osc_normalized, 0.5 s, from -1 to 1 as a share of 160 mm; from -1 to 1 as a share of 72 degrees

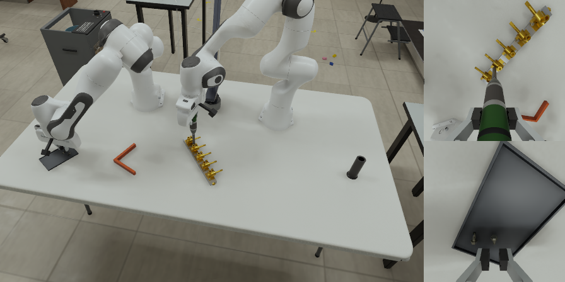R 484 -615 31, 0 0 -100, -7 -100 0, 12. L 347 -21 204, 0 0 -100, 98 -22 0, 31. Camera 1295 226 1075, -69 -12 -72, -19 98 2

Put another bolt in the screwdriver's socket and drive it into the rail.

[-0.001, -0.002, -0.076, 0.000, 0.000, 0.000, 0.69, -0.002, -0.002, -0.007, 0.000, 0.000, 0.000, 0.99]
